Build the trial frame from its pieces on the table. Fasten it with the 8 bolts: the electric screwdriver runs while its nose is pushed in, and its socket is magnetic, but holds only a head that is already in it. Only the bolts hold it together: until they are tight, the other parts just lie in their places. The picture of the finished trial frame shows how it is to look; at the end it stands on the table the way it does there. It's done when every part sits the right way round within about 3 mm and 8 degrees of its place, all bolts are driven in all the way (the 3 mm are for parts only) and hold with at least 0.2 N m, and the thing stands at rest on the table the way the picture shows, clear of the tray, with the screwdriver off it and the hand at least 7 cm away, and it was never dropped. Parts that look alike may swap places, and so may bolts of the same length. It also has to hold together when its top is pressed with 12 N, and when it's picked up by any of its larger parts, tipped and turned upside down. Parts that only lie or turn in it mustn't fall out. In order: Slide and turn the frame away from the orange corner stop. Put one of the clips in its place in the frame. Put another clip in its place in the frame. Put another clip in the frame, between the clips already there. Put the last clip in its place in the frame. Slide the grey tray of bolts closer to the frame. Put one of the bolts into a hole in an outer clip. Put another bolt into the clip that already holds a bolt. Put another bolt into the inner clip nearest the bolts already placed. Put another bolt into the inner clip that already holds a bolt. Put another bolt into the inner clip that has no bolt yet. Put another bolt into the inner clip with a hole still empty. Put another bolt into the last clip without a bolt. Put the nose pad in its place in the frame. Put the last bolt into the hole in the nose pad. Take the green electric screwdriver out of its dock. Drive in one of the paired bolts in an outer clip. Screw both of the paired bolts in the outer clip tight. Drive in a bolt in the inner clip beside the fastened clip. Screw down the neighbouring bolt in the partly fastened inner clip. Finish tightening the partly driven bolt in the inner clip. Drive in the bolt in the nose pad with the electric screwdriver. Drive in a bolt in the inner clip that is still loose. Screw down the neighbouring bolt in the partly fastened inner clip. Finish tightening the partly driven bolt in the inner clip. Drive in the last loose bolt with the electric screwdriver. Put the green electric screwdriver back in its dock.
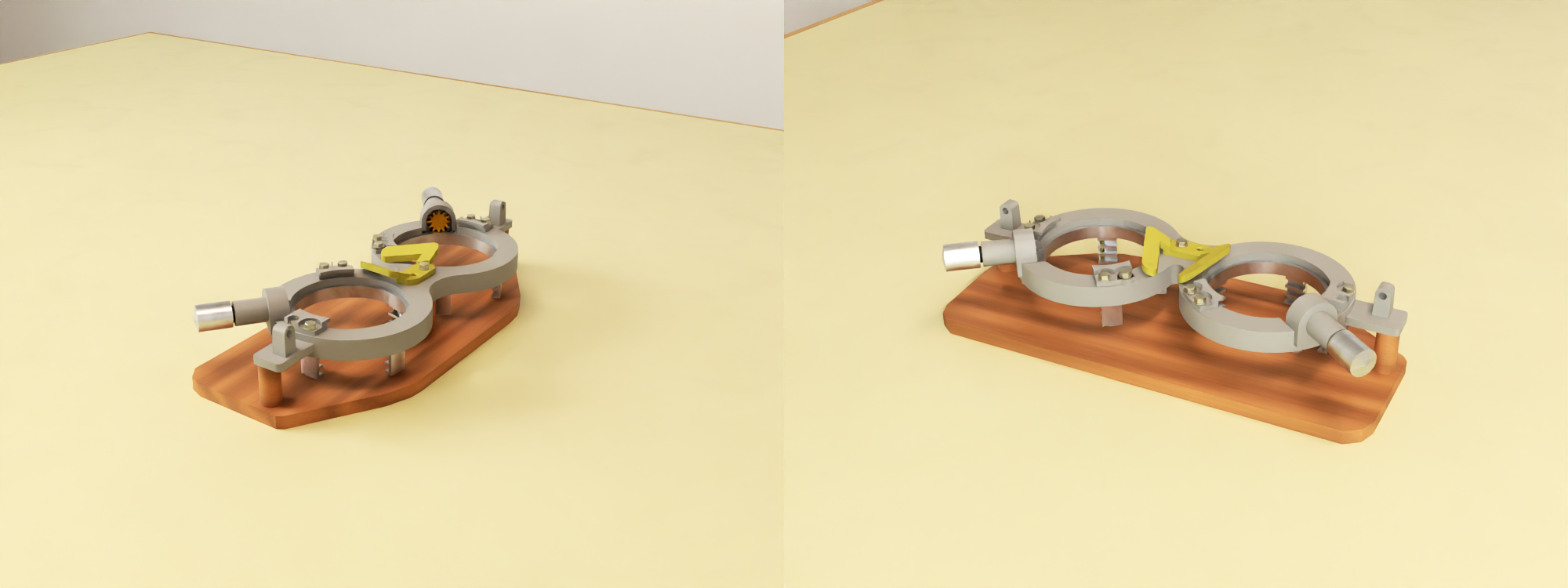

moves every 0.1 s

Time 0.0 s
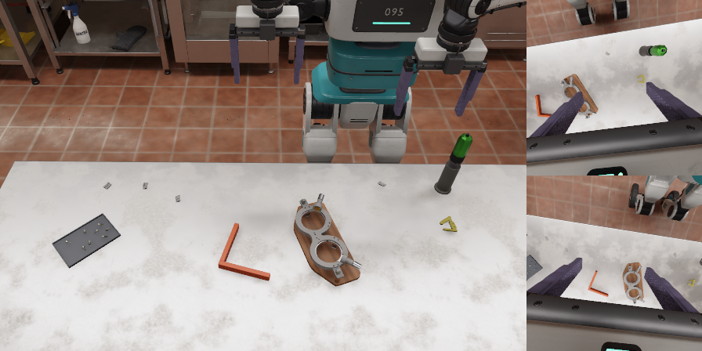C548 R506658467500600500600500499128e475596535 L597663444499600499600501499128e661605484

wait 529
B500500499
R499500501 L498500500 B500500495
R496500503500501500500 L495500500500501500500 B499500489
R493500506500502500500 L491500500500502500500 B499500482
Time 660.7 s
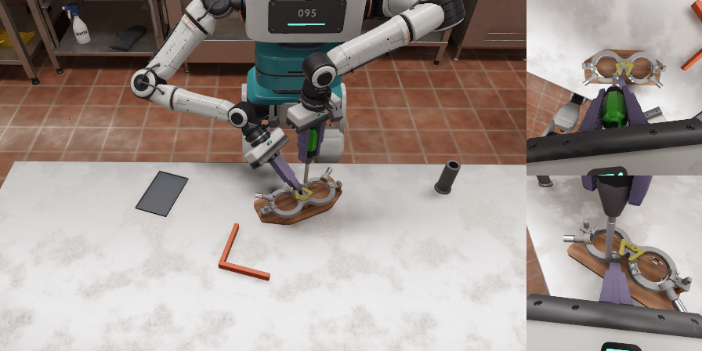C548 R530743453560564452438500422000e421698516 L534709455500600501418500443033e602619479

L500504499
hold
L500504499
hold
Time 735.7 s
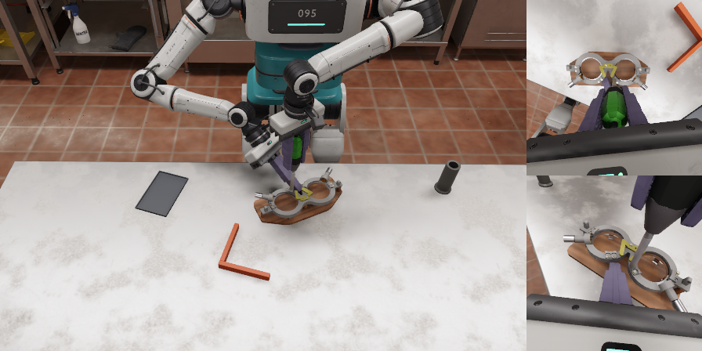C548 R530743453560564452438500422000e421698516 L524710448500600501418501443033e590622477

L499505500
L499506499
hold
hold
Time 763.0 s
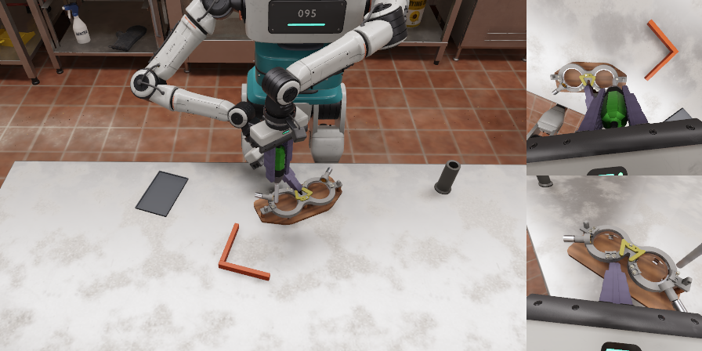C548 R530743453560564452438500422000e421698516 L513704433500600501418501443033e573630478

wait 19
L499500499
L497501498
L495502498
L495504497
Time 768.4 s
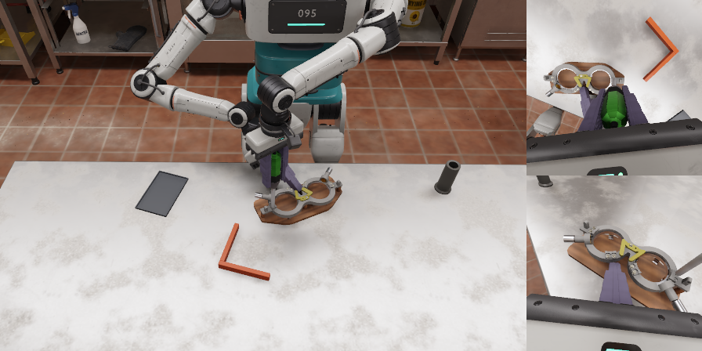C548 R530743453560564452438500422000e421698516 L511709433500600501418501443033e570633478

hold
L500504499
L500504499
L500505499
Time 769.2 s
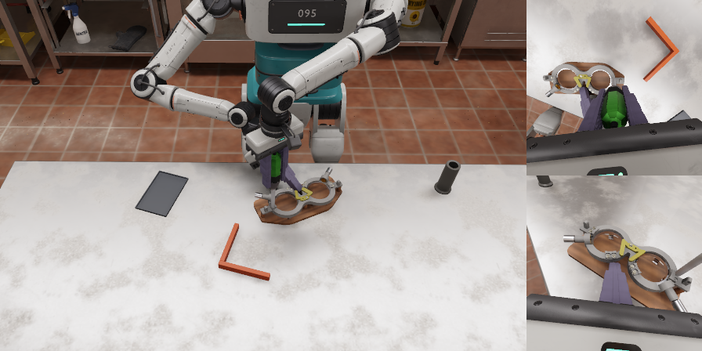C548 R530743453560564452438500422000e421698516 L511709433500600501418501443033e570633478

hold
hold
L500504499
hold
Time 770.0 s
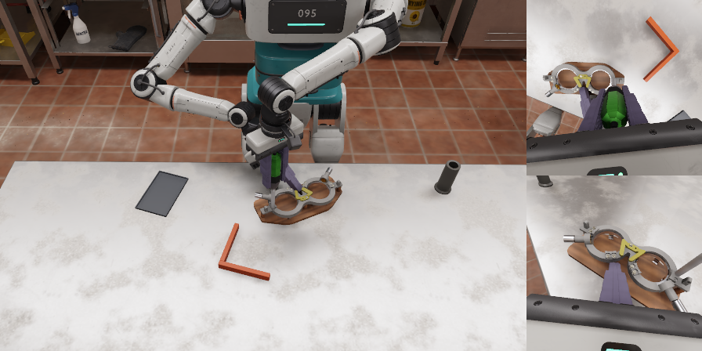C548 R530743453560564452438500422000e421698516 L511709433500600501418501443033e570633478

hold
hold
hold
hold
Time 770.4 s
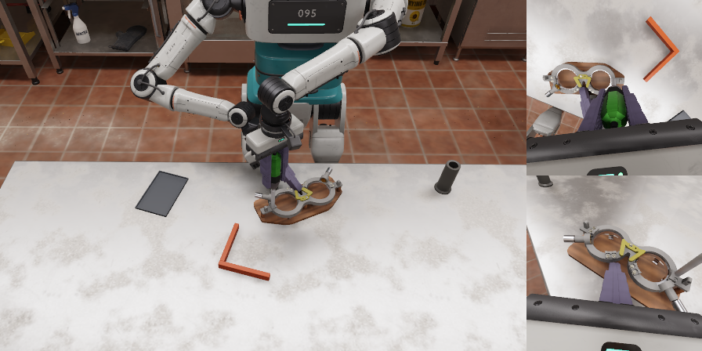C548 R530743453560564452438500422000e421698516 L511709433500600501418501443033e570633478

hold
L500502500
L500500500
L500496499
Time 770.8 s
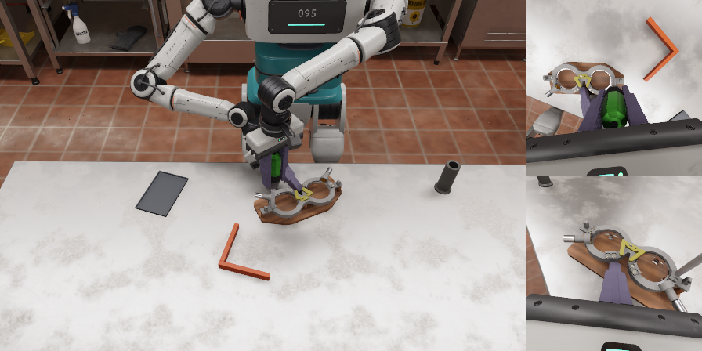C548 R530743453560564452438500422000e421698516 L511709433500600500418501443033e570633478

L499493499
L498489498
L497489498
L496492497
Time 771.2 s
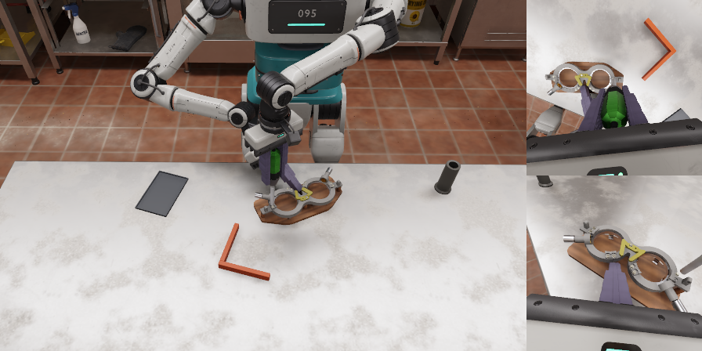C548 R530743453560564452438500422000e421698516 L510706432500600501418501443033e569632478

L495496497
L496499498
hold
hold
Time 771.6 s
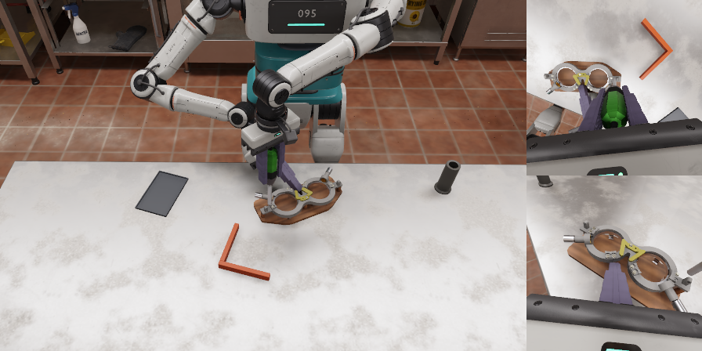C548 R530743453560564452438500422000e421698516 L508705432501600501418501443033e566633479

hold
L500499499
hold
hold
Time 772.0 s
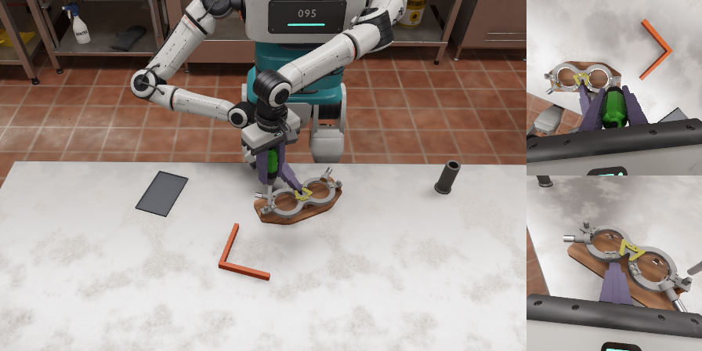C548 R530743453560564452438500422000e421698516 L509705432500600501418501443033e566633479

hold
hold
hold
hold
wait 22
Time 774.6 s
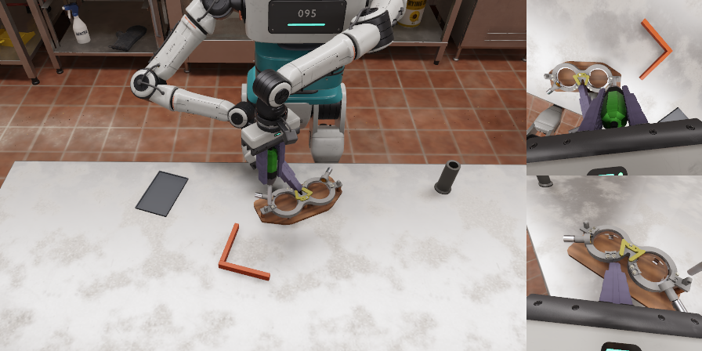C548 R530743453560564452438500422000e421698516 L509705432500600501418501443033e566633479

hold
hold
hold
hold
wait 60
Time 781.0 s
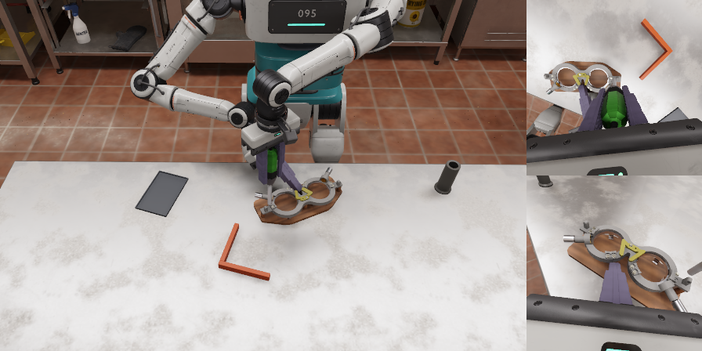C548 R530743453560564452438500422000e421698516 L508705432500600501418501443033e566633479

hold
hold
hold
hold
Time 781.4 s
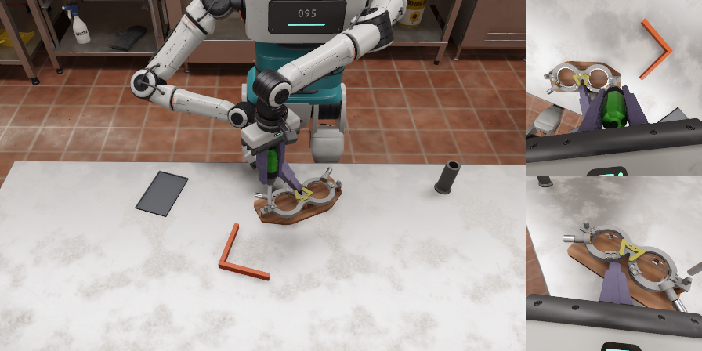C548 R530743453560564452438500422000e421698516 L508705432500600501418501443033e566633479

hold
L500501499
L500503499
L501505500
L504506501
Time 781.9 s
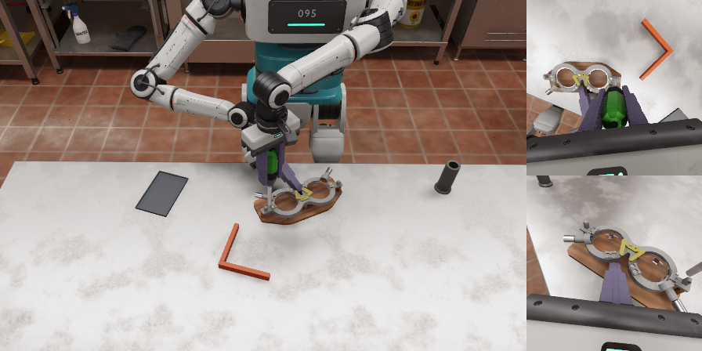C548 R530743453560564452438500422000e421698516 L509706432500600501418501443033e567633479

L506506502
L505505501
L503504501
L501504500
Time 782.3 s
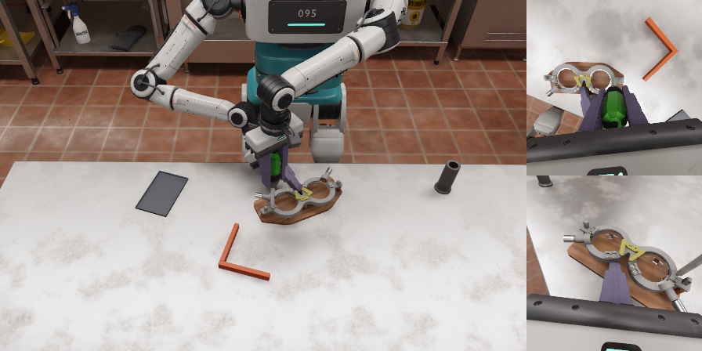C548 R530743453560564452438500422000e421698516 L511708433500600501418501443033e570633478

L500503499
L500502499
L500502499
hold
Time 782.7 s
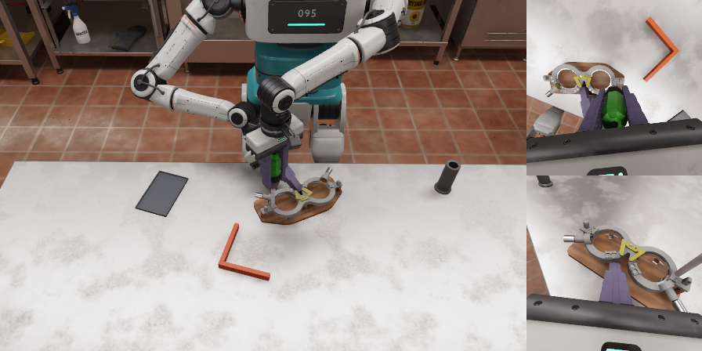C548 R530743453560564452438500422000e421698516 L511709433500600501418501443033e570633478

hold
L500503499
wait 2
L500503499
hold
L500504499
hold
L500505499
hold
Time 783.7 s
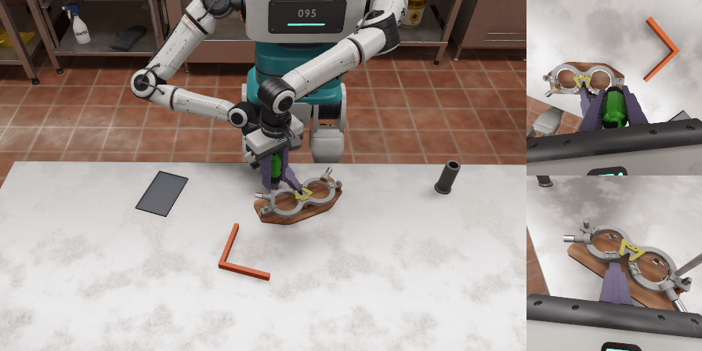C548 R530743453560564452438500422000e421698516 L511710433500600501418501443033e570634478

hold
hold
L500504499
L499505499
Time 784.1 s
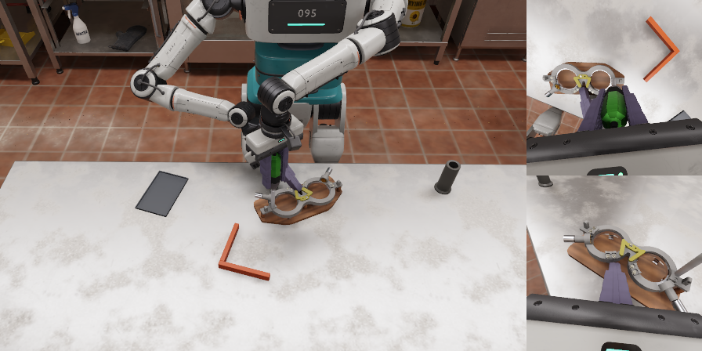C548 R530743453560564452438500422000e421698516 L511710433500600501418501443033e570634478

hold
L500505499
hold
hold
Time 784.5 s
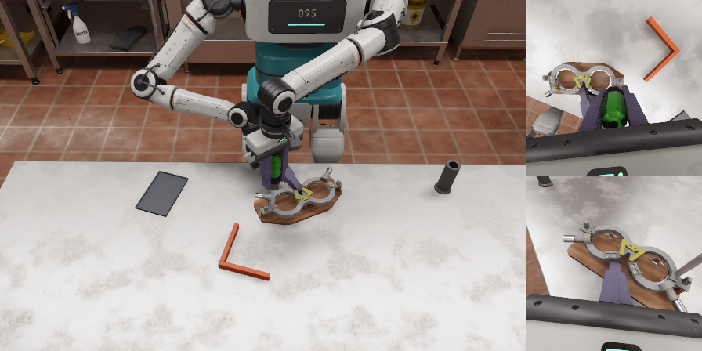C548 R530743453560564452438500422000e421698516 L511710433500600501418501443033e570634478

hold
hold
hold
hold
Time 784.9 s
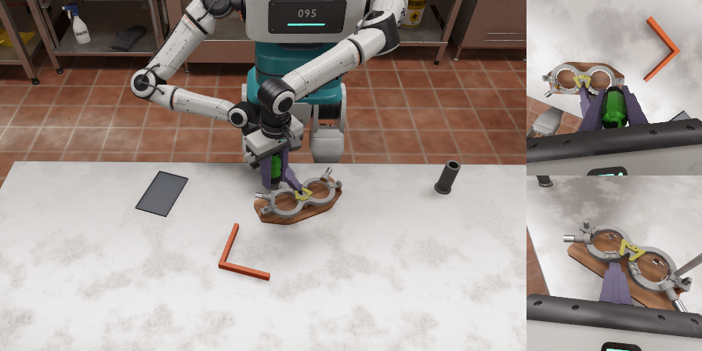C548 R530743453560564452438500422000e421698516 L511710433500600501418501443033e570634478

hold
hold
hold
hold
